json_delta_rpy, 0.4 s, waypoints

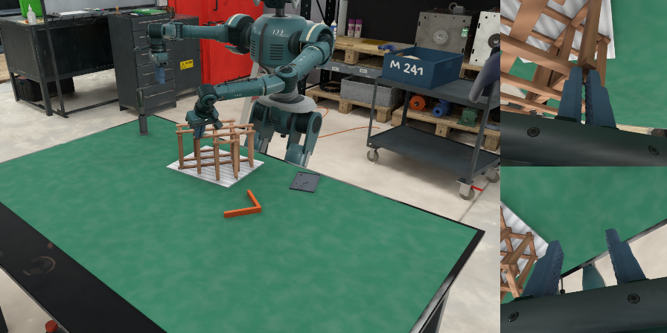R 441 -339 301, 1 0 -100, -35 -94 0, 46. L 580 41 185, -17 -44 -88, 95 -32 -3, 6. Base. Camera 1646 1192 821, -69 -58 -44, -64 76 1

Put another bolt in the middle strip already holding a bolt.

{"right": {"position": {"x": 0.0, "y": -0.1, "z": -0.2}}, "left": {"position": {"x": 0.0, "y": 0.0, "z": 0.1}, "rotation": {"roll": -0.1, "pitch": -0.3, "yaw": -0.5}, "grip": 0.19}, "base": {"forward": 0.0, "left": -0.3, "turn_left": 0.0}}
